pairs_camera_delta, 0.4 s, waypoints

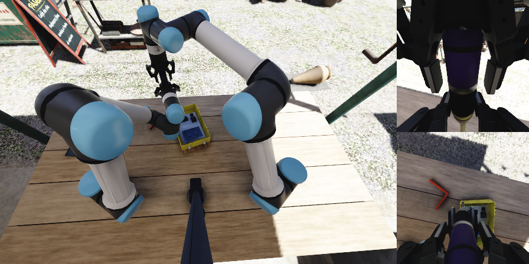R -180 -280 772, 0 50 87, 96 -25 14, 59. L -180 -255 815, -31 -66 68, 95 -28 16, 35. Camera 847, 0 -50 -87

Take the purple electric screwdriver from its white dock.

R: grip=-24 | L: position x=+0 y=+0 z=-1 grip=-10
